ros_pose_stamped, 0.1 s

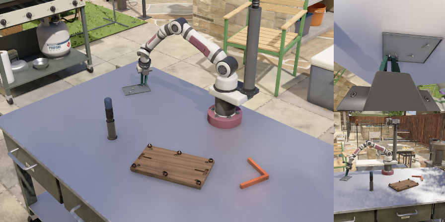R 47 -552 28, -15 -31 -94, 89 -45 0, 10. Camera 1370 1070 1114, -58 -63 -52, -72 69 -3
pose: {position: {x: 0.0467, y: -0.5525, z: 0.0285}, orientation: {x: 0.838, y: 0.518, z: -0.148, w: 0.092}}
gripper: {position: 0.0100}

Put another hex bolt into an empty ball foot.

pose: {position: {x: 0.0446, y: -0.5561, z: 0.0255}, orientation: {x: 0.838, y: 0.517, z: -0.148, w: 0.092}}
